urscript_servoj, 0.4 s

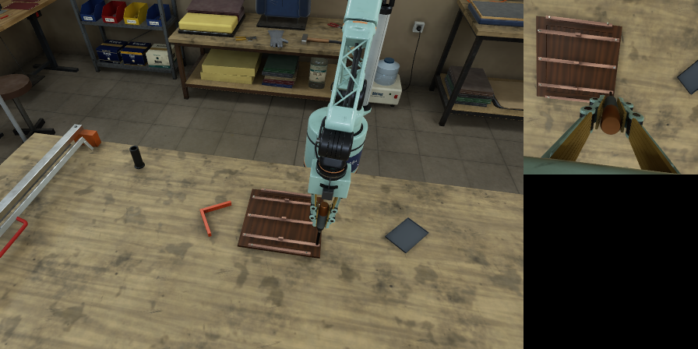R joints 55 26 115 0 39 -5, 403 -542 165, 0 0 -100, 77 64 0, 30. Torso joints 10. Base. Camera 855 -1169 1120, -56 45 -70, 63 78 0
servoj([0.9676, 0.4587, 2.0042, 0.0003, 0.6800, -0.0926])
rq_move(212)
set_torso([0.010])
set_base([0.000, 0.000, 0.0000])

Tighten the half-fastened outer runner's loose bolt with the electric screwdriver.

servoj([0.9669, 0.4569, 2.0078, -0.0016, 0.6730, -0.0899])
rq_move(255)
set_base([0.000, 0.000, -0.0001])
